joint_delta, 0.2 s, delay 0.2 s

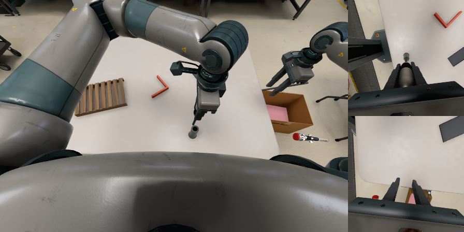R joints 53 72 -55 110 -100 93 -54, 508 -477 198, 0 1 -100, 100 -3 0, 44. L joints 89 0 -84 127 -87 96 35, 326 -87 295, 0 1 -100, 100 -3 0, 36. Torso joints 772. Base. Camera 114 -6 714, 42 1 -91, 2 -100 -1

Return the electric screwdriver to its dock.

R500500500501500500501500 L501500501500502501500465 B495487500
